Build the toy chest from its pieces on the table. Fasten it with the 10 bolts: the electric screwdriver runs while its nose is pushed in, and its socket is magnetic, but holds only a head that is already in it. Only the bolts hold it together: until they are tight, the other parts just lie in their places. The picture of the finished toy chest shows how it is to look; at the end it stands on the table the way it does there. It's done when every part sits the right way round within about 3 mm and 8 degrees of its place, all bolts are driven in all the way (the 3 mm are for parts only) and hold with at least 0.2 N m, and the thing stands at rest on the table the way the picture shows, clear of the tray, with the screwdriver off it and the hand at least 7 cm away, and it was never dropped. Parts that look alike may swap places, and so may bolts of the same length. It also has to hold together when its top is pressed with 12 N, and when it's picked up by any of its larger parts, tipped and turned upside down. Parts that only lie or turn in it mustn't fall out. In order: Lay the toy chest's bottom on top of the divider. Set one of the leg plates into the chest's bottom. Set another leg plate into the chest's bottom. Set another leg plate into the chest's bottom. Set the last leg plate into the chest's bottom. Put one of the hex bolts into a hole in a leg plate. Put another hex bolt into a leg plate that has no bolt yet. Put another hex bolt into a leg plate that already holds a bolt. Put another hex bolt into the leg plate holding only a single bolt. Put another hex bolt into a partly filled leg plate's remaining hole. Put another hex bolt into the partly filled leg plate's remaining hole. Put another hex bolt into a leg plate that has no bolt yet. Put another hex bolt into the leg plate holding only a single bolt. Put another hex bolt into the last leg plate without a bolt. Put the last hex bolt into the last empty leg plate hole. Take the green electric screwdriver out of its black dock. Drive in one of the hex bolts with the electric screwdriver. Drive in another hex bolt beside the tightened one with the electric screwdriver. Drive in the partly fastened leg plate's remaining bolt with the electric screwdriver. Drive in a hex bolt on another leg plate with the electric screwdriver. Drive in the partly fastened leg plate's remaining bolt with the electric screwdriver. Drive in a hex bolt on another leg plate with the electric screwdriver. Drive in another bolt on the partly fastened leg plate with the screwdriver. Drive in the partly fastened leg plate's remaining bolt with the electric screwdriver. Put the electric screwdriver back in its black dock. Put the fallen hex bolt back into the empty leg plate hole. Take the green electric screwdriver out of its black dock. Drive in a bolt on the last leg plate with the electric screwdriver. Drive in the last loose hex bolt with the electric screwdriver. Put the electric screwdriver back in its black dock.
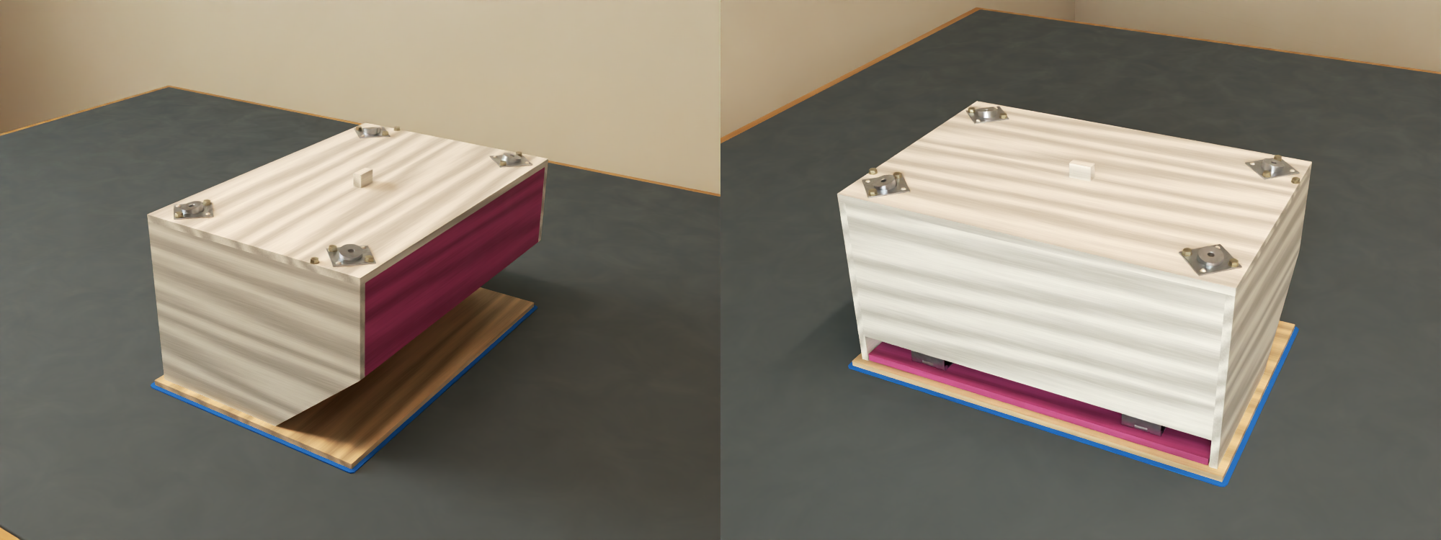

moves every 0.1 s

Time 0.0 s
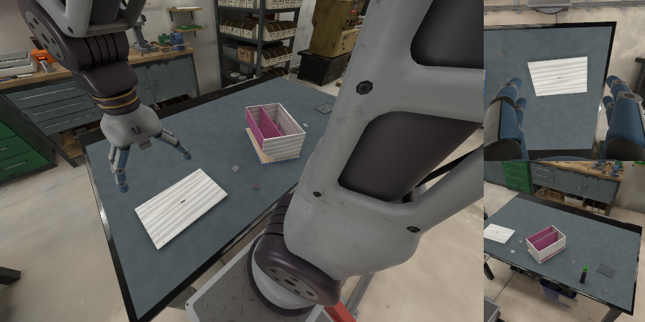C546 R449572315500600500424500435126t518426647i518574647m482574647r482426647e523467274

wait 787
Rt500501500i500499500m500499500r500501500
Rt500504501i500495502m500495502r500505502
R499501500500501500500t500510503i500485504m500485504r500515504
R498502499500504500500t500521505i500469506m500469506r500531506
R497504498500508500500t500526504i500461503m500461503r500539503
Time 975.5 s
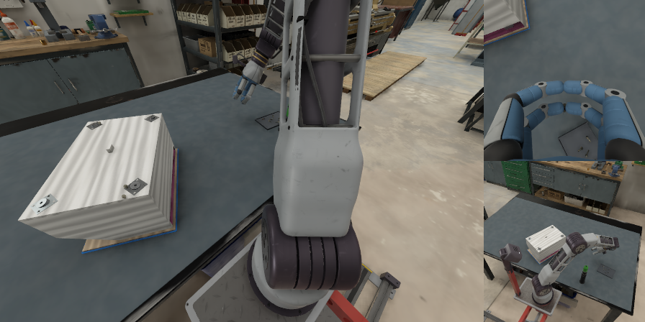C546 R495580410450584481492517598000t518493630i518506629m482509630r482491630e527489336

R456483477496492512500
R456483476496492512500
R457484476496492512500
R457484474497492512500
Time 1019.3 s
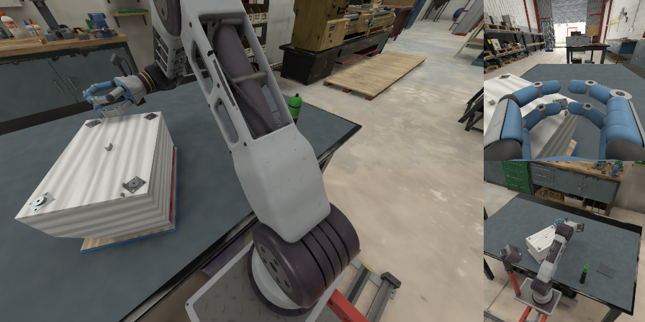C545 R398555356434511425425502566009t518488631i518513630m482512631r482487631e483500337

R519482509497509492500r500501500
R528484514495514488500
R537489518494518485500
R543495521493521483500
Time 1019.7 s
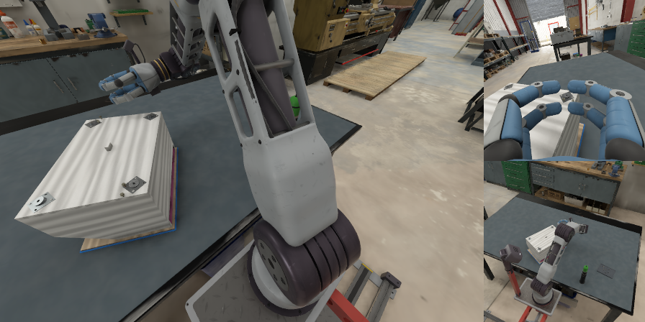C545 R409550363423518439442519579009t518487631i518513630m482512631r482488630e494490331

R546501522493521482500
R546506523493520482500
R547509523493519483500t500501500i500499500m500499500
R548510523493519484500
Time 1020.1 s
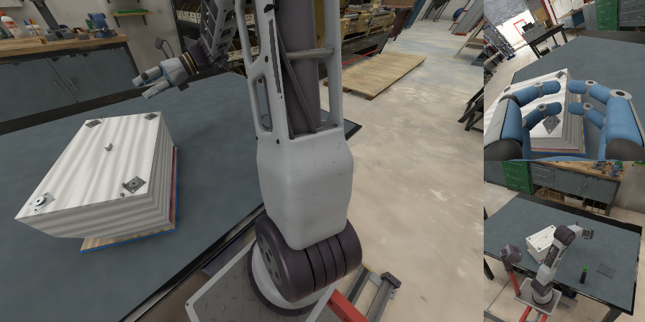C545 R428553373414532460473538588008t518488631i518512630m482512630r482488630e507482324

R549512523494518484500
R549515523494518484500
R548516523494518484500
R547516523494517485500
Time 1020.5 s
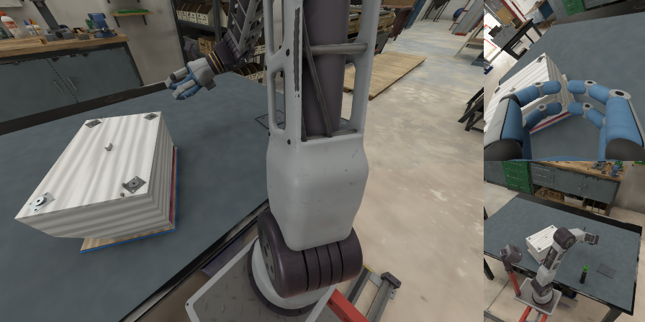C545 R447559383415548478505548587007t518488631i518512630m482511630r482488630e516478319

R546517523494517485500
R546517523494517485500
R546517523495517485500
R547518523495517485500
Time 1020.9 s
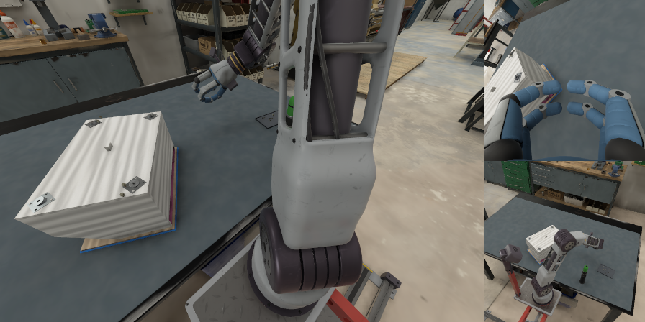C545 R467567392423563493534551579007t518488631i518512630m482511630r482488630e522477317

R548519523494517484500
R548519523494517484500
R548520523494517485500
R549520523494517485500
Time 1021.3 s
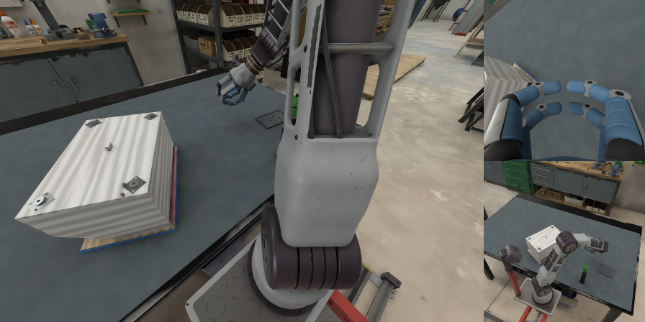C545 R487575402437577503562548563007t518488631i518512630m482511630r482488630e526477319

R549520524494517485500i500499500r500501500
R549519524495517485500
R547520523495517485500
R545521522494517485500
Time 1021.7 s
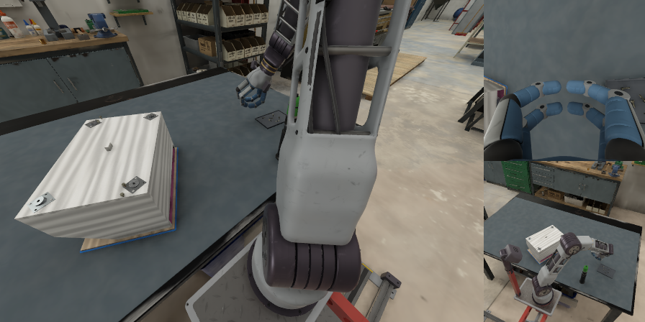C545 R507583412455589510583537542006t518488631i518511630m482511630r482489630e529480323

R544522522494517484500
R546522522494518484500
R546521521494518484500
R547522521494518484500
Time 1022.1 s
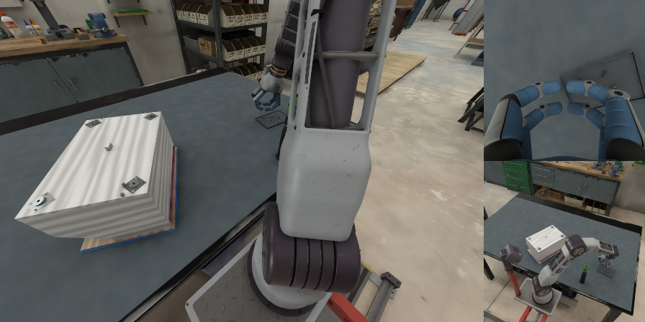C545 R526592420477597510596521517006t518488631i518511630m482511630r482489630e532484331

R544523520494518484500
R541523519494517485500
R533520516495513488500
R524515511497509491500
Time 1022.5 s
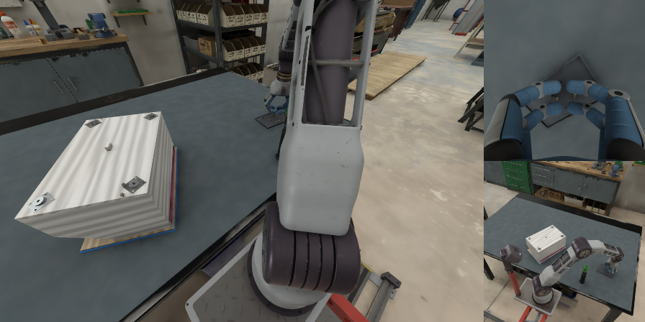C545 R542600427496600505600504495006t518488631i518511630m482511630r482489630e534492341

R514511507498506494500
R507507504
R503504502
hold
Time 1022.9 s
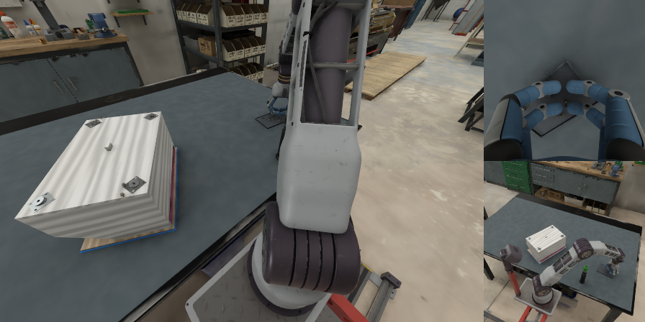C545 R545603429500600504600500491006t518488631i518511630m482511630r482489630e535495344

hold
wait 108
R500502500
R500503500
R501506500
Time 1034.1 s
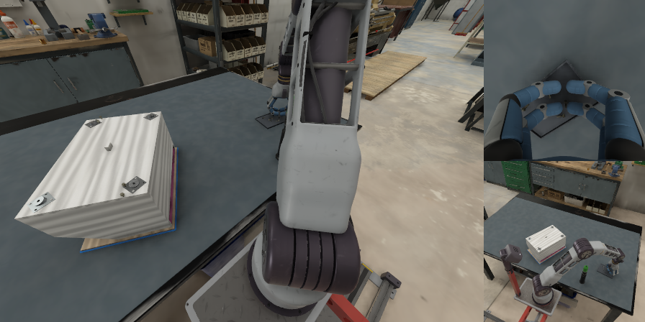C545 R545604429500600504600500491006t518488631i518511630m482511630r482489630e535495344

R501506500
R501507500500501500500
R500505500
R500503499
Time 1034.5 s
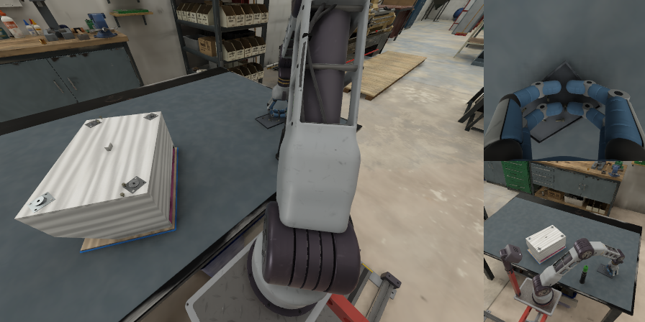C545 R545606429500600504600500490006t518488631i518511630m482511630r482489630e535496345

R500501499
hold
hold
hold
hold
hold
hold
hold
hold
hold
hold
hold
hold
hold
hold
hold
hold
hold
hold
hold
hold
hold
hold
hold
hold
hold
hold
hold
hold
hold
hold
hold
hold
hold
hold
hold
hold
hold
hold
hold
hold
hold
hold
hold
hold
hold
hold
hold
R501500500
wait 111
R500499500
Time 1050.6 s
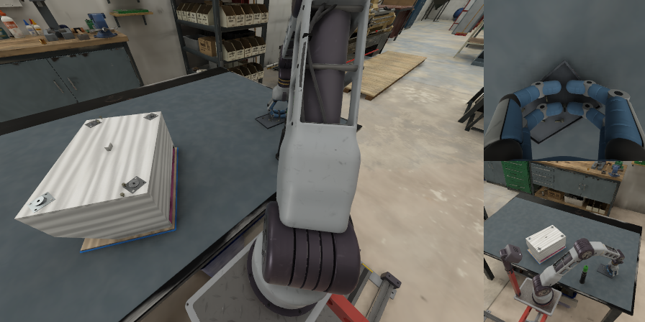C545 R545606428500600504600500491006t518488631i518511630m482511630r482489630e535496345

hold
hold
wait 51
Rt500502500i500498500m500498500r500502500
Rt500505500i500495500m500495500r500505500
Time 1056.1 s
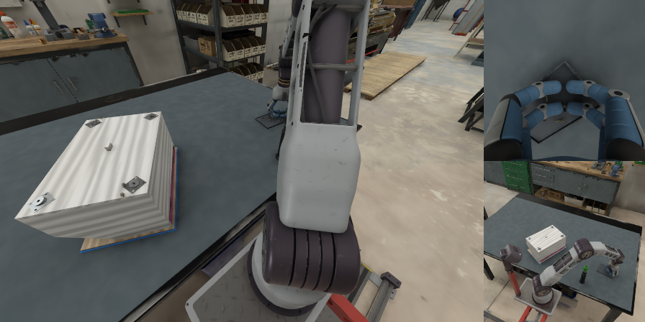C545 R545606428500600504600500491004t518490631i518510630m482511630r482490630e535495345

hold
Rt500505500i500495500m500495500r500505500
Rt500500499i500499500m500498499r500502499
Ri500499499r500503498
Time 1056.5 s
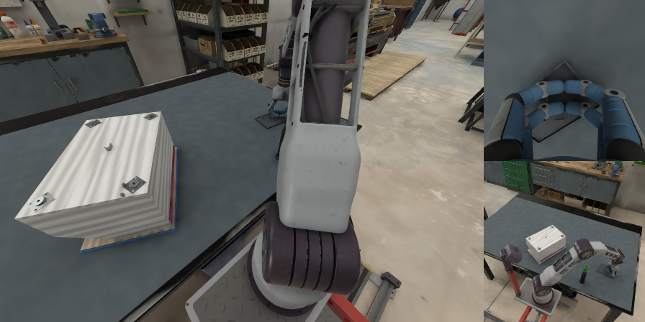C545 R545606428500600504600500491000t518493631i518507631m482509632r482491632e535495345

Rm500498498
R500501500
hold
hold
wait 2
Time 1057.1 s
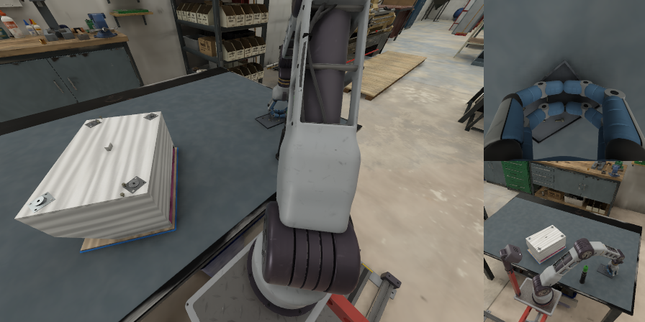C545 R545606428500600504600500490000t518492630i518506630m482509631r482492631e535495345

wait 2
R500500500
R500495500
R500490500e500490500
R500488500
R500493500
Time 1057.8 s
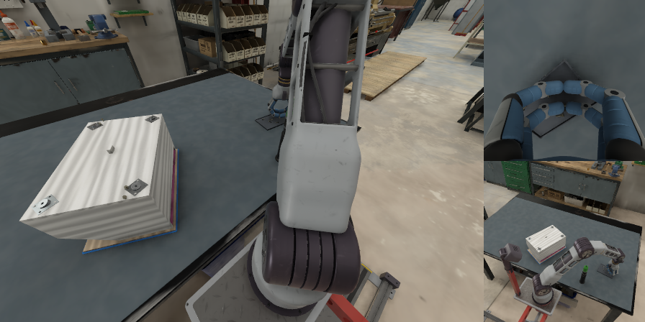C546 R546607429500600504600500491000t518492630i518506630m482509631r482492631e536497346

hold
R500499500
hold
hold
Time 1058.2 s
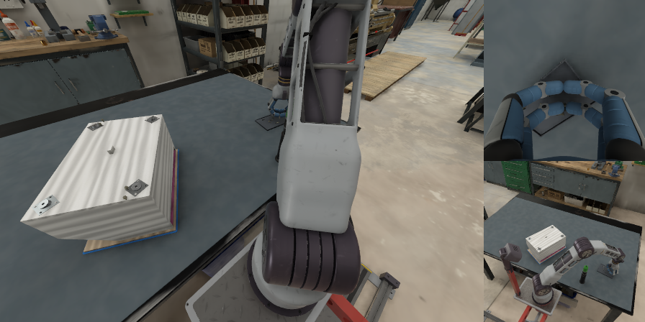C546 R546607429500600504600500491000t518492630i518506630m482509631r482492631e536497346

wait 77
R499499499500499500500t500501499i500498499m500496498r500504498
R498498498500497500500t500502499
R495496496499493499500
R489494493498487497500i500498499
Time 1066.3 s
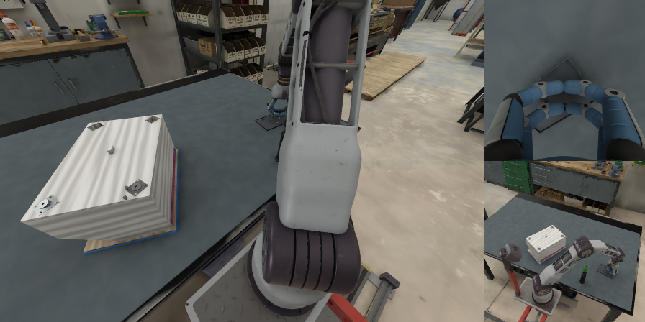C546 R544606428501600503600499497000t518493630i518506630m482509631r482492631e535497345

R483491489497480496500
R478489485496472495500
R475488482494468495500
R471487479494466495500
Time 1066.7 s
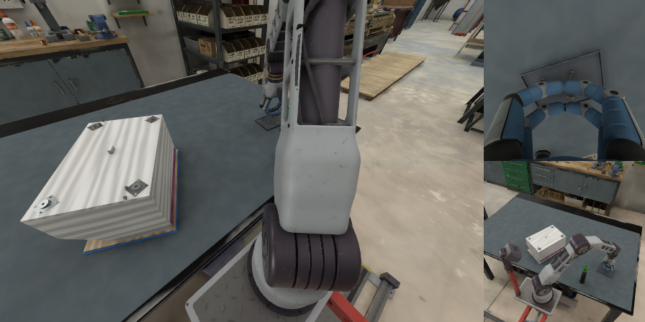C546 R536601422507600499593493536000t518493630i518506630m482509631r482492631e530493341

R471488476493466495500
R471488474493466495500
R471489474493467494500
R471489473493467494500
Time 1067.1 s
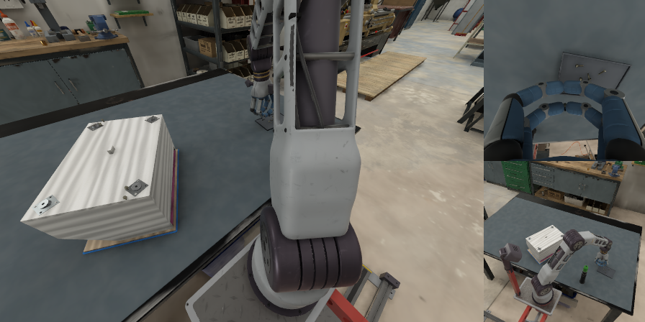C546 R524597411517599496566492575000t518493630i518506630m482509631r482492631e522488334

R471489472492466495500
R472487471492466495500
R472486472492467494500
R472487471491467494500
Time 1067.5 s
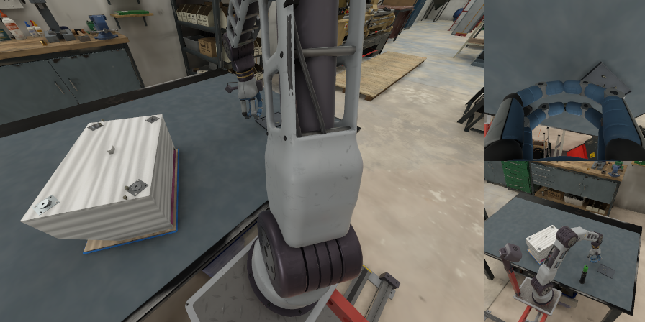C546 R513592400527596496524498597000t518493630i518506630m482509631r482492631e516483325

R472488471490467494500
R473487470490467494500
R472487470490468493500
R473486470490468493500
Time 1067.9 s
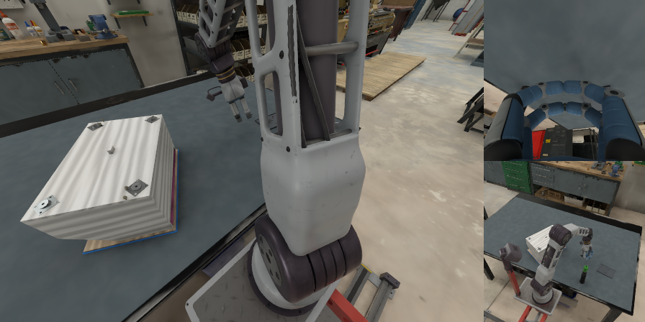C546 R502586388537593498479511597000t518493630i518506630m482509631r482492631e511479316

R474485472489468493500
R475484473489468492500
R475484473488468492500
R474484473488468491500
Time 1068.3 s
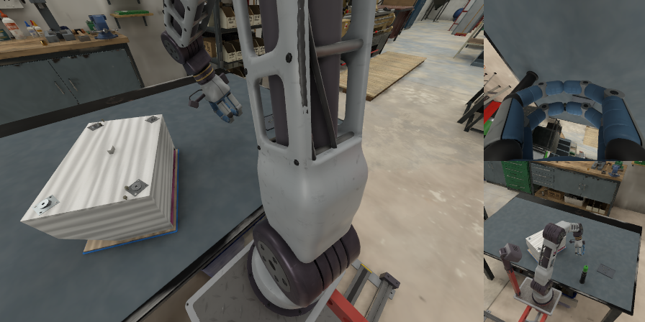C546 R493580377547588503441529575000t518493630i518506630m482509631r482492631e507477307

R474484475488469491500
R474486477488469490500
R476485479488469490500
R477485480487470489500
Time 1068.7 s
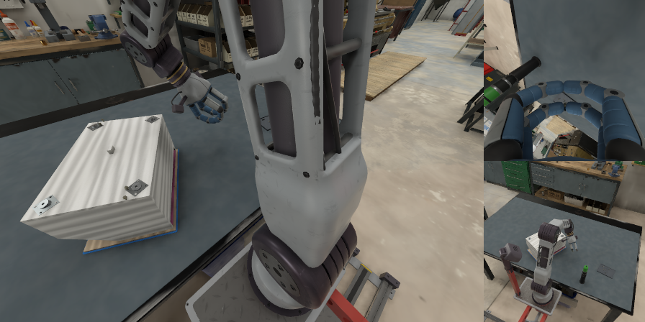C546 R483573367556582513421548538000t518493630i518506630m482509631r482492631e504475300

R477484482487470488500
R475484483487470487500
R473483483487471487500
R472483485487471486500
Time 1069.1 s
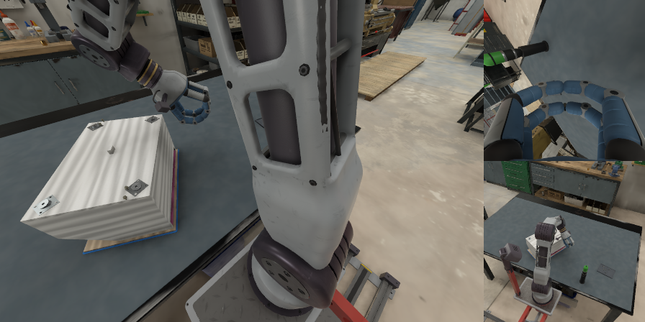C546 R473567361563574523424565494000t518493630i518506630m482509631r482492631e500475296

R471483487487471485500
R471483489488472485500
R469483491488472484500
R468483492487473483500
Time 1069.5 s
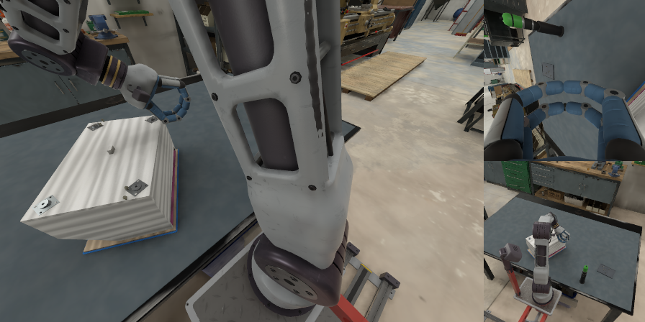C546 R461559357566565537450575456000t518493630i518506630m482509631r482492631e495476293

R466484493487473481500
R466485494488473481500
R464486495489474480500
R462486497489475479500
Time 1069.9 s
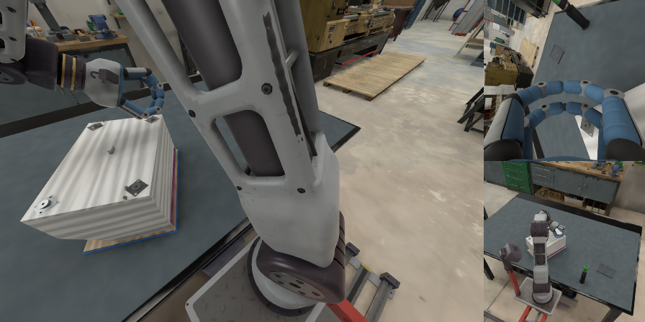C546 R447553355566555552492574433000t518493630i518506630m482509631r482492631e487479291

R460487499489475478500
R460487499490475477500
R458490499490476476500
R455491499491477476500
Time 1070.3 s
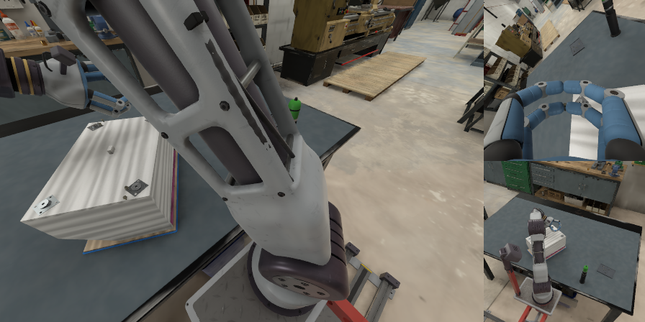C546 R430548355562543566538558428000t518493630i518506630m482509631r482492631e476484290

R454493499492477475500
R453495498493478474500
R453500499493479473500
R452505500494480472500
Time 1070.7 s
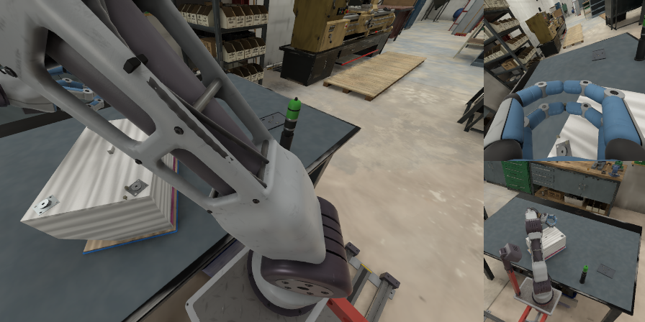C546 R411546354553529580574530440000t518493630i518506630m482509631r482492631e465491288

R455511500495481474500
R461518500497484477500
R471521500498489483500
R481521500499493489500
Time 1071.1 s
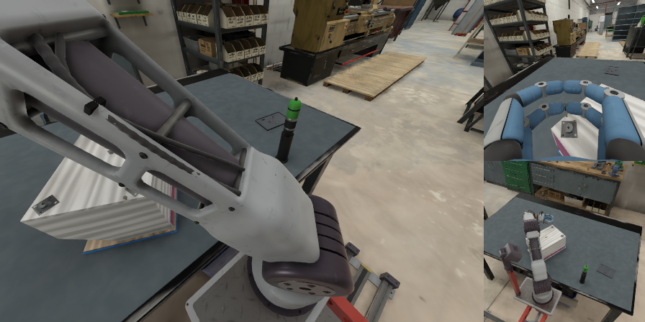C546 R396552354544519588589504455000t518493630i518506630m482509631r482492631e454500286

R490516500500496495500
R496511500
R499507500
R500503500
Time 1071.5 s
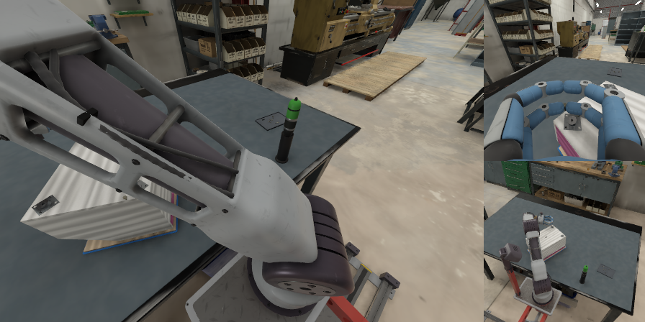C546 R394556354542517589590501457000t518493630i518506630m482509631r482492631e451503286

hold
hold
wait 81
R499501499
R499502498499500501500
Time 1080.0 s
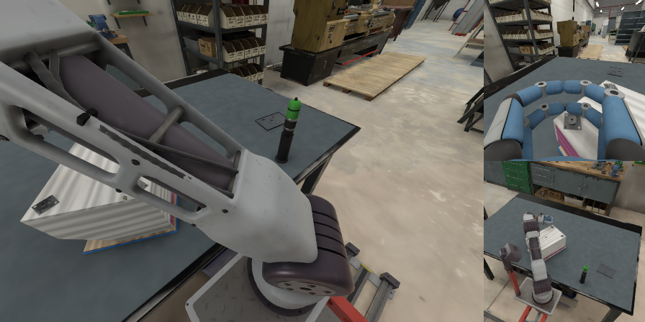C546 R394557354542518589590501457000t518493630i518506630m482509631r482492631e451503286

R498505496498500501500
R498507494497500501500
R498510494497500501500
R498509495498500502500
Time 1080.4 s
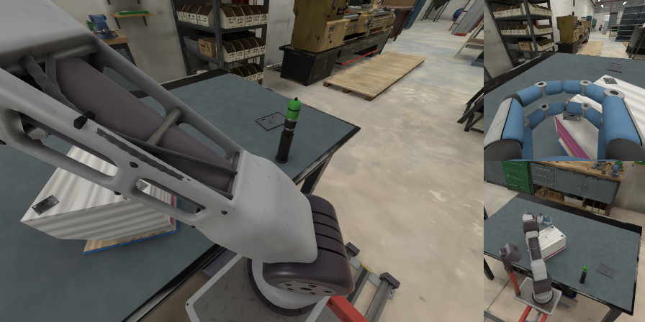C546 R393560352542522588590501457000t518493630i518506630m482509631r482492631e450503285

R499508497
R499505499
R500503500499500500500
hold
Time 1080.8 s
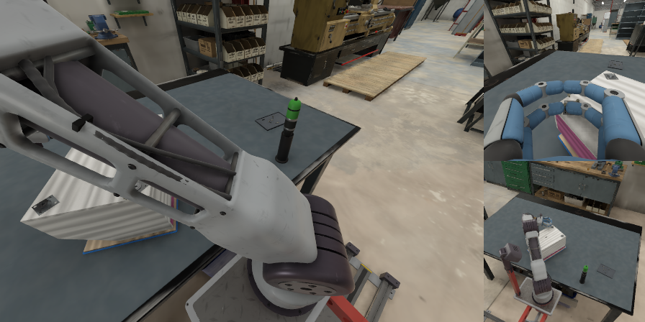C546 R393562352542523588590502457000t518493630i518506630m482509631r482492631e450504285

hold
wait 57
R500501500
R500502500499500501500
R500502500498500501500
